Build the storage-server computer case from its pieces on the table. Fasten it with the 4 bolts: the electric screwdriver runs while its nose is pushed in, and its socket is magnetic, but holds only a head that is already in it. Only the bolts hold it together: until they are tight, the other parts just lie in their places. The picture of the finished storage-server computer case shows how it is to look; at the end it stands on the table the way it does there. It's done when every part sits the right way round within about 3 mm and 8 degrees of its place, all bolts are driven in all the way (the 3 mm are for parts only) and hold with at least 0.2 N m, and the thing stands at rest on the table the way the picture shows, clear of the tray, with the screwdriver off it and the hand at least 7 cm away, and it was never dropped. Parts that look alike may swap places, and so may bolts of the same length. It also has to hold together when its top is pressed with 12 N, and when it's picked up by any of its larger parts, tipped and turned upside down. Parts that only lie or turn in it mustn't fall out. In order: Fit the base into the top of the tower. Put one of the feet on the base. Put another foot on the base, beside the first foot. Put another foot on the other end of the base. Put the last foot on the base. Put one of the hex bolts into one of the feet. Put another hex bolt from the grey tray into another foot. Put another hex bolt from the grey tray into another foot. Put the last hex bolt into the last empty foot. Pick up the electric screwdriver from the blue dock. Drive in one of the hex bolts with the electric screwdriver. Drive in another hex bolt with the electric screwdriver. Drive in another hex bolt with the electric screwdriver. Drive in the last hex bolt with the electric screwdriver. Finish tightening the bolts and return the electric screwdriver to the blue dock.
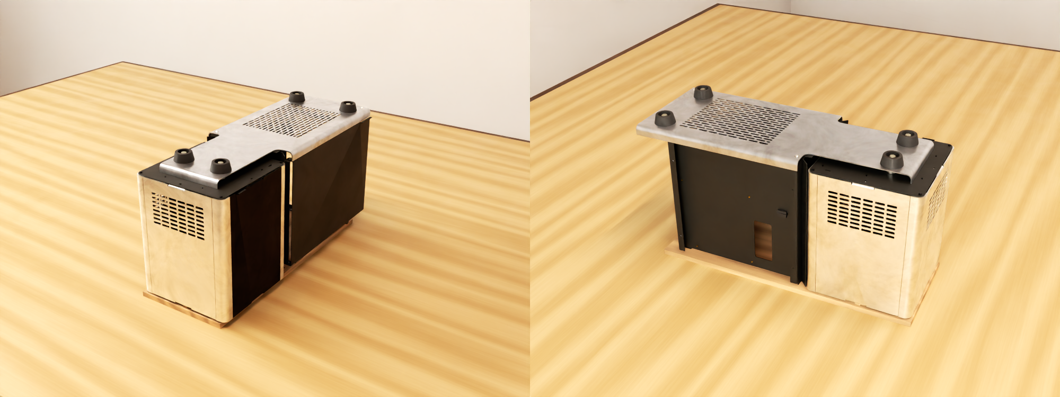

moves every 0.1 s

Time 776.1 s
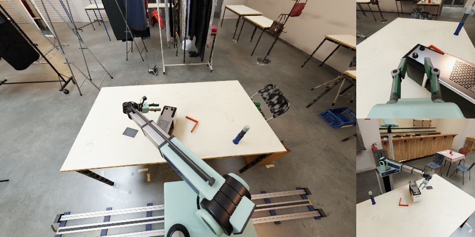C551 R463675420587533535538498408042e428652382

R446522478490496524500
R445522478490496525500
R445523478489496525500
R445524477489496525500
R444524476488496524500
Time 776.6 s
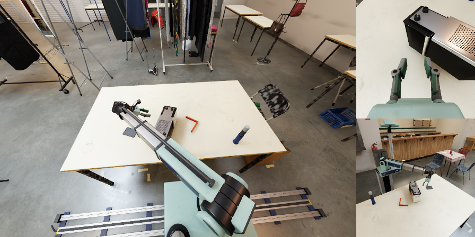C551 R439685410567566533545499411042e419644375

R444523476488496524500
R444523476488495524500
R445523477487495525500
R445523478487495525500
R445523478486496524500
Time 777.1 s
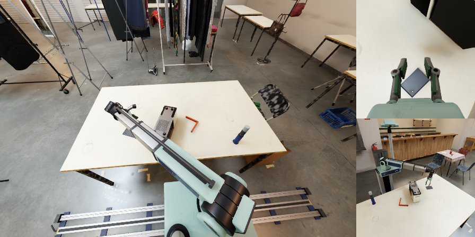C551 R417694401540589523551499414042e413641372

R446524477486496524500
R446525477486495523500
R447526477486495523500
R449527479487496521500
R453528482490497517500
